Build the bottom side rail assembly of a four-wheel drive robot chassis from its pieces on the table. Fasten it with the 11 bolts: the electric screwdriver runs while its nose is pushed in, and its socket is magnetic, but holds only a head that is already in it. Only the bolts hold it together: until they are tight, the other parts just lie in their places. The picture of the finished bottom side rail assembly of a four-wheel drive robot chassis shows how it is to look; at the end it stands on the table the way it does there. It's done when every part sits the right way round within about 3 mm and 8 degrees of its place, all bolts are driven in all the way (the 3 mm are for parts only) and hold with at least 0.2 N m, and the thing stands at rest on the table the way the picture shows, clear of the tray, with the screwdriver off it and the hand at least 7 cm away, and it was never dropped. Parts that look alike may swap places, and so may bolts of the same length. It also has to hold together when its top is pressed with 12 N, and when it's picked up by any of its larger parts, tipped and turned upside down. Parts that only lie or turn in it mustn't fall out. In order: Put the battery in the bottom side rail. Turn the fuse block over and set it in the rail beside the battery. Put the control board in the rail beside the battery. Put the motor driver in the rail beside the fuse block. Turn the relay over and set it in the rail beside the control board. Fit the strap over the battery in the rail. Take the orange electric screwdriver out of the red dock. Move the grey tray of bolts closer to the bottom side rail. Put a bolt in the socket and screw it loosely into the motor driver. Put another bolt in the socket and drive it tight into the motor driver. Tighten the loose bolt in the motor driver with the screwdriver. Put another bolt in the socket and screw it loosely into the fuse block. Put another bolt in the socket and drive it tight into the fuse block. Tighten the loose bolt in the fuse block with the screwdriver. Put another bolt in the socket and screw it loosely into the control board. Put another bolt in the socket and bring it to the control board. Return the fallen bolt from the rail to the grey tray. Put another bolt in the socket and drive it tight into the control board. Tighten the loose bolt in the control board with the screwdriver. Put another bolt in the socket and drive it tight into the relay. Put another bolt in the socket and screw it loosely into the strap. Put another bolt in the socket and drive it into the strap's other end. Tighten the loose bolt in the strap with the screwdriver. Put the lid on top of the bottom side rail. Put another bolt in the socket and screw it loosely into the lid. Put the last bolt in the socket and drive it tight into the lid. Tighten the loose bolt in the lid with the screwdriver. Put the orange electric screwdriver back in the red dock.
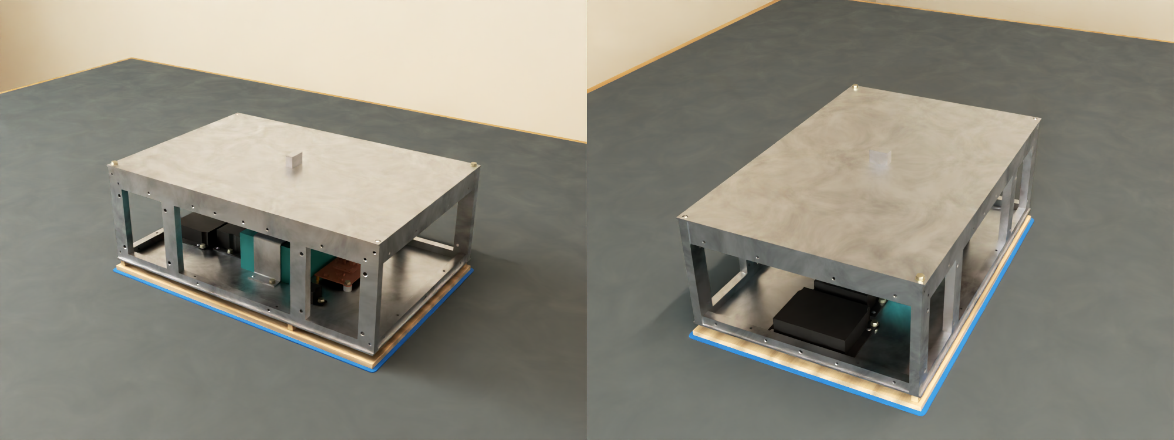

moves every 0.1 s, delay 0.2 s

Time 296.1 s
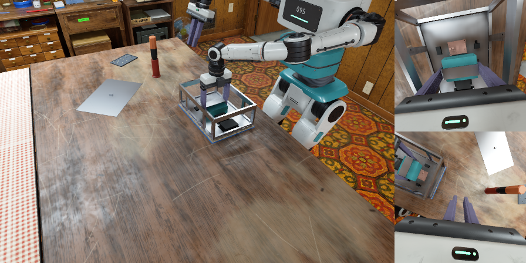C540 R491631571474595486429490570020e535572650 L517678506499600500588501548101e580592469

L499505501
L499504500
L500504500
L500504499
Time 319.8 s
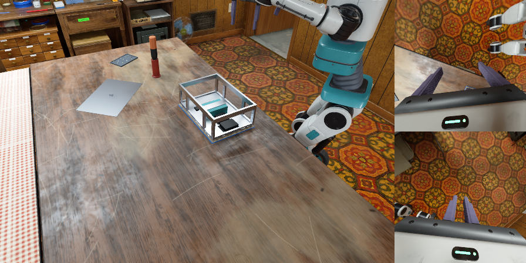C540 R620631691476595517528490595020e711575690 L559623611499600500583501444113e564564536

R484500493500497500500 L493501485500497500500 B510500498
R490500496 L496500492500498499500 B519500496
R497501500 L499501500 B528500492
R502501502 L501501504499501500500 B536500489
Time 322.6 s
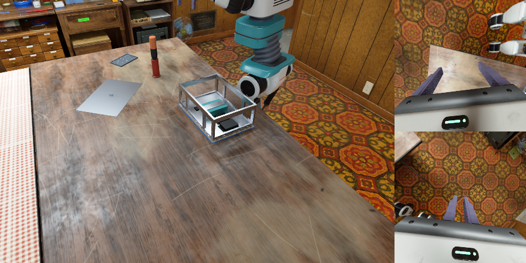C540 R552631767478596520540491591020e641573753 L481623694499600500576501435113e472564620

R483501494500496500500 L492500486500497500500 B512501549
R484500493500497500500 L493500486500497500500 B513501555
R486499493500497500500 L496500487500497500500 B514500560
R488500493500497500500 L497500489500497500500 B515500566
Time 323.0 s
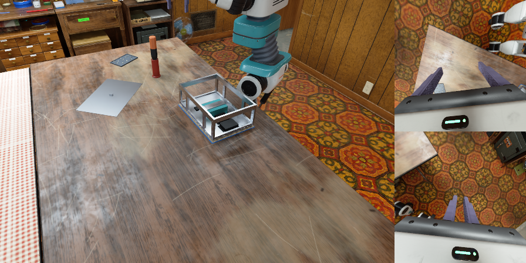C540 R520632759474595515520490597020e607571763 L465623674499600500587501451113e469565595

R489500493 L497500489500497500500 B517501571
R490500492500498501500 L498500489e502497491 B518502575
R492500492500498501500 L498500490500498499500 B518502578
R495500494500498500500 L500500492 B518501580
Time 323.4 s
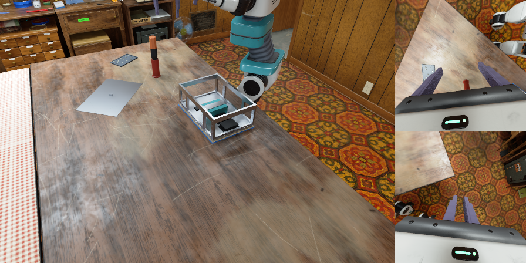C540 R489631745472596509500490600020e578570766 L454623650499600500596501471113e472565577

R496499496 L501499494500499500500 B519501582
R497500497500499500500 L501500496499499500500 B520501583
R498500497 L500500497 B520502582
B519502581
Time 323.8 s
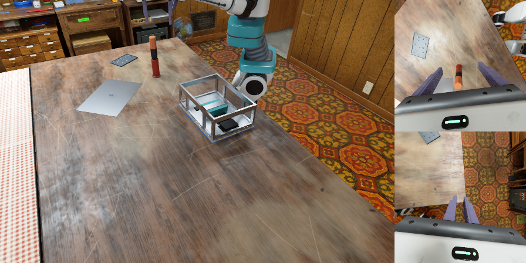C540 R451631715471596500470490595020e525570759 L446623613499600500600501501113e486564545

R500499501 B518501580
R501499502 L500500502 B518501578
R502500504 L499500505500501500500 B517501574
R502500506500501501500 L497500505 B517501570
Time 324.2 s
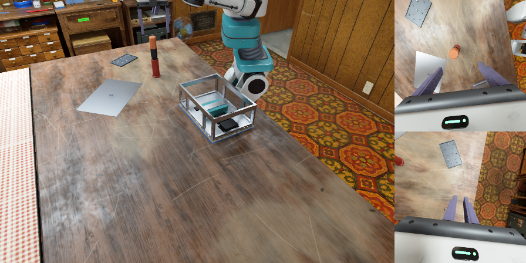C540 R427631682471596493447490584020e489570744 L447623582500600499597501526113e502564527

R502500509500502501500 L497500506500502500500 B515501565
R502500510500502500500 L496500508 B514501559
R502500511500502500500 L494500509500502500500 B513501553
R502499513500503500500 L493499509500503500500 B511500547
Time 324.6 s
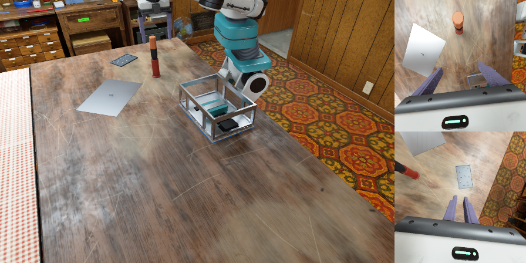C540 R414631654473595488432490573020e463571728 L452623560500600500590500543113e516564517

R501500514500503500500e506498511 L493500510500503500500 B509500540
R502500515500503500500 L493500511500503500500 B507500533
R501500516500503500500 L491500511500503500500 B506500525
R501501518500503500500 L490500512500503500500 B504500516
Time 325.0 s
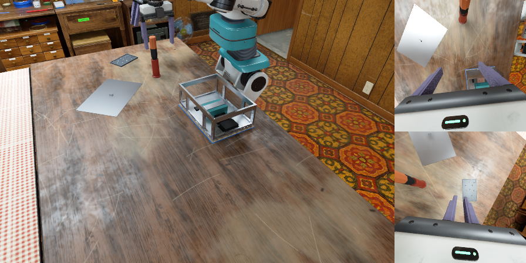C540 R408631638474595485426490566020e451570718 L455623548500600500586500552113e523564514

R501500519500504500500 L489499513499504500500 B502500508
R501499519500504500500 L490500513499504501500
R501499515500503500500 L491500510500503501500
R500500510 L494500507
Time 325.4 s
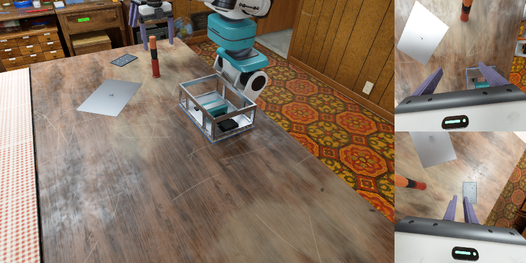C540 R407631639474595486426490567020e450572721 L453623549500600499586500551113e521563517

R500500505500501500500 L497500503500501500500
R500500502 L499500502
hold
hold
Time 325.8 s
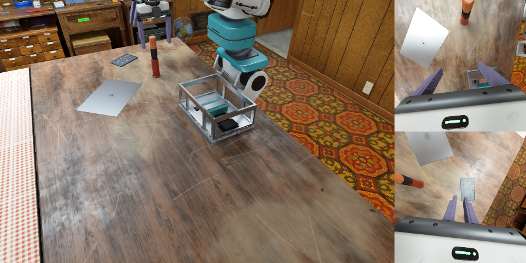C540 R407631643473595486428490569020e451573723 L451623551499600499587501549113e519564518

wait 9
L500500500500500500496
L499500503500499500500
L498500508500498500483
L496501517500495500500
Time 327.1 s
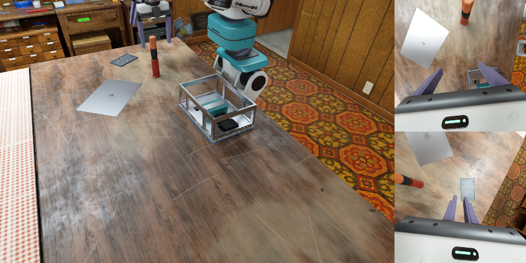C540 R407631643473595486428490569020e451573723 L451623552499600499587501548113e519564519

L493501525500492500473
L491502534500490500500
L490503540500488500480
L489503544501487500500
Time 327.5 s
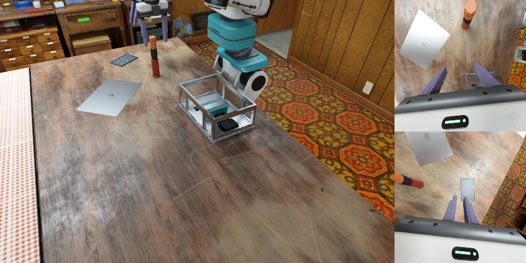C540 R407631643473595486428490569020e451573723 L449623558500600499584501555076e515563522

L488503545501487500494
L488503545500487500500
L489504545500487500500
L491503540501488501500
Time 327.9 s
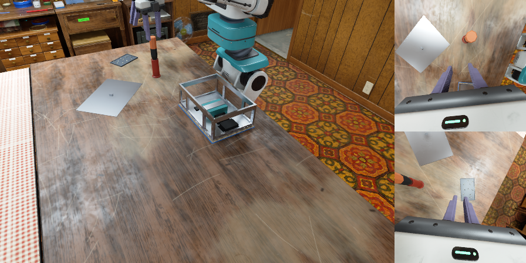C540 R407631643473595486428490569020e451573723 L444624579500600499570500571050e504562538

L492503533501490501500
L494502523500493501500
L497501514500496500500
L498500507
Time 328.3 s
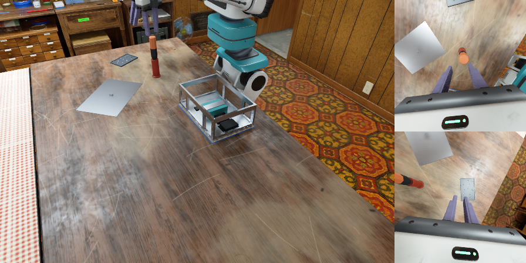C540 R407631643473595486428490569020e451573723 L440626595500600500557500582050e499563549

hold
hold
hold
hold
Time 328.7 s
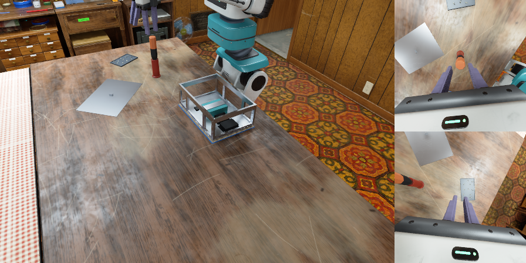C540 R407631643473595486428490569020e451573723 L439626598500600500555500583050e499563551

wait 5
L500500500500499500500
hold
L500504500
L500509500
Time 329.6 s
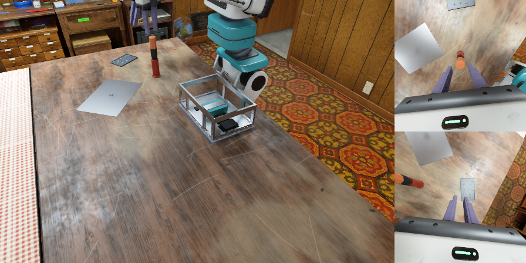C540 R407631643473595486428490569020e451573723 L439626598500600500554500584050e499563551

L499519499
L498528500
L499535500
L501537500
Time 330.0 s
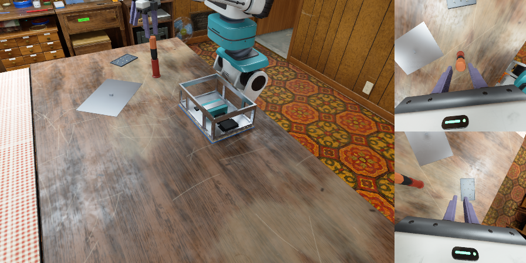C540 R407631643473595486428490569020e451573723 L439632598500600500554500584050e498565550

L501535500
L500531500e498511500
L500524501
L500516501
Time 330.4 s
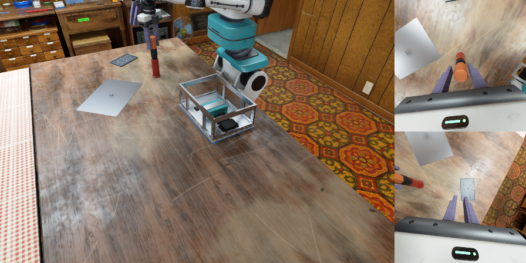C540 R407631643473595486428490569020e451573723 L439649598500600500554500584050e496573549

L500511500
L500509499
L500506499
hold
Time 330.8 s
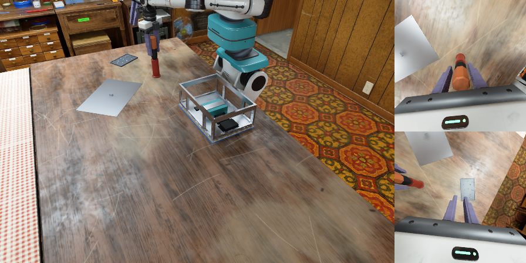C540 R407631643473595486428490569020e451573723 L439655598500600500554500584050e496576549

hold
L500499500499500501460
L500500500499500500460
L500500501500500500460
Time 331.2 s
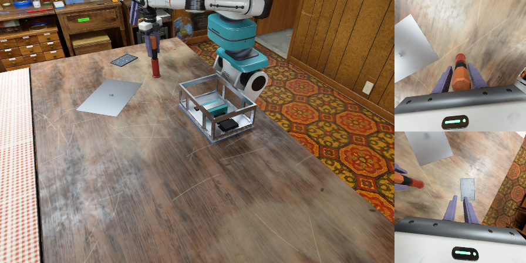C540 R407631643473595486428490569020e451573723 L439655598500600499554501584050e496576549

L500500501501500500460
L499500499500500500490
L499500499500500500490
L499500499500500501490
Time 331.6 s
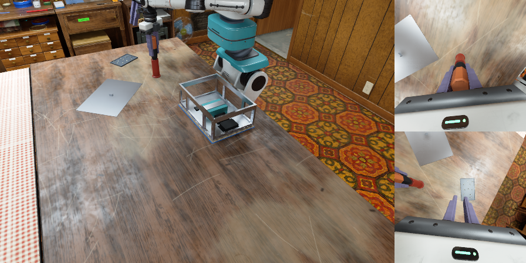C540 R407631643473595486428490569020e451573723 L440655598500600500555500584034e496576549

hold
hold
L499500499499500500500
hold
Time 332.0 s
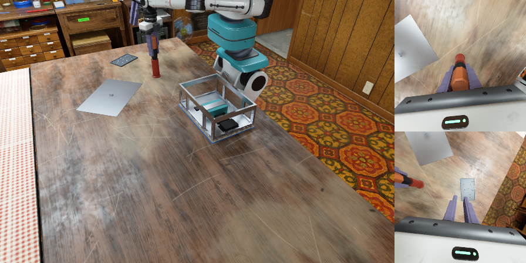C540 R407631643473595486428490569020e451573723 L440655598500600500555500584034e496576549

hold
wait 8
L499496499
L499490499
L499479499
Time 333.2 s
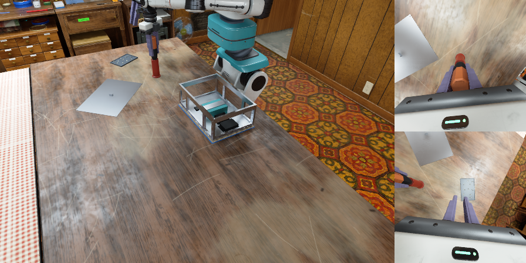C540 R407631643473595486428490569020e451573723 L440655598500600500555500584034e496576549

L501470500
L501463501
L500460501
L499458500
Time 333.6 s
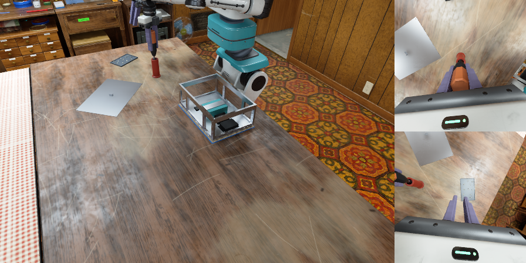C540 R407631643473595486428490569020e451573723 L439646598500600499555501584034e497572549

L499457500
L500460501
L501464501
L501472501
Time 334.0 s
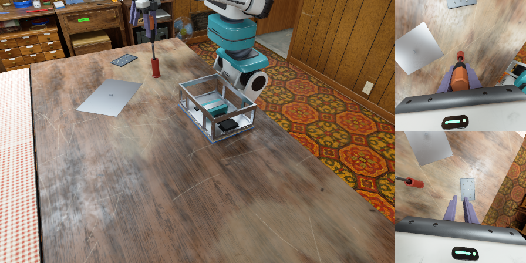C540 R407631643473595486428490569020e451573723 L439626598500600499555501584034e499562552

L501481500
L501490500
hold
L500498500
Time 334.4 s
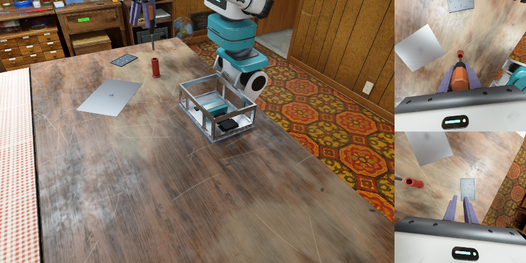C540 R407631643473595486428490569020e451573723 L440617598500600499555501584034e500558553

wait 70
R500500500500500500503
R500501500 L500498496
R499503500500500500513 L500497491500499501500
R496507501501499499500 L501496482500497502500
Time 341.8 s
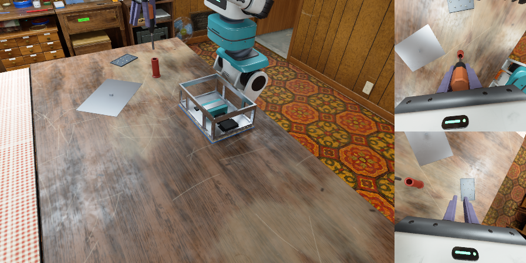C540 R407631643473595486428490569020e451573723 L439617598500600499555501584034e500558553

R494511501502498498517 L503496473499495502500
R492516501502498497500 L504495464498494503500
R490521502502498496520 L506493457498493504500
R488524502503498496500 L508492453499492504500
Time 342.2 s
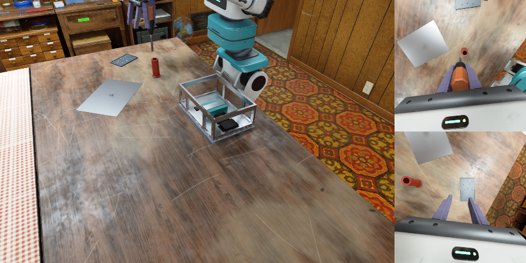C540 R405636644477596488426491567050e450574721 L440616587496600497549504587034e504557544

R486527502503497496521 L510493452499492504500
R485528502503496496500 L512493453498492504500
R485529503503497495521 L513492454498492504500
R485529503503497495500e491505483 L514491453498492504500e530495471
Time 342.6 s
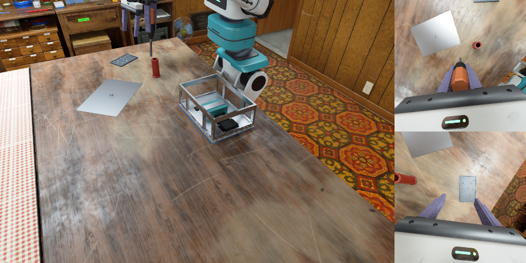C540 R400646644483598491423493564091e448577718 L444613568490599495539508592034e511556532

R485529503503496496503 L515492453499492505500
R486529503503496496500 L516492454499492505500
R486529503503497495500 L517491455499491505500
R486527502503497496500 L518491456499491505500
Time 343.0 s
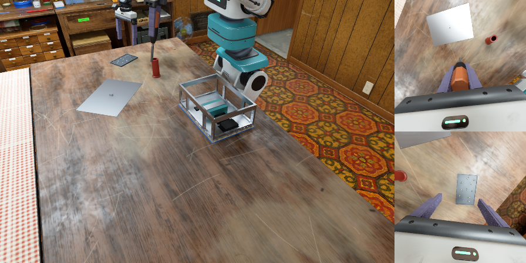C540 R393661646492600495419497559114e443581709 L451610545483598491525513596034e528555515

R487525502503497496500 L519491456499492505500
R488520502502498497500 L521491457500492505500
R490516502501498498500 L522490458500492505500e538504485
R493511502501499499500 L525491459500492505500
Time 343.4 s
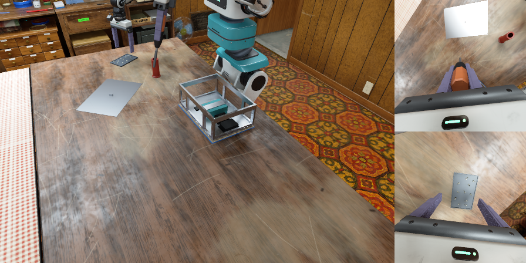C540 R387672647500600499417500555114e440587699 L459607526476596488512515598034e544557506

R497507501501499499500 L527491460499492505500
R498503500 L527492461500491505500
L527492463500491506500
L525493466500493506500
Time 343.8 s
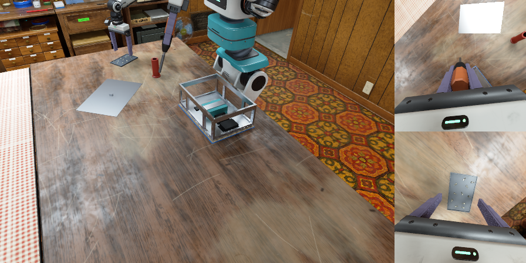C540 R385675647502600500416501554114e439589695 L470603508470594485498515599034e561562500

L523492471500494505500
L518493479500495503500
L512496486500497502500
L506498492500498501500
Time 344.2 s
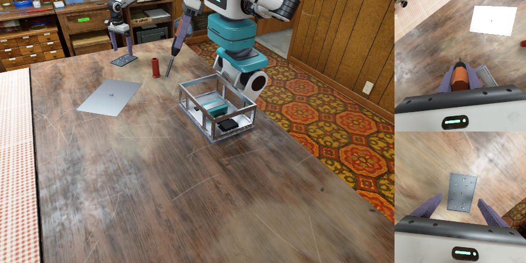C540 R385675647501600500416501554114e439589695 L480601495464592482488514598034e574567498

hold
hold
hold
hold
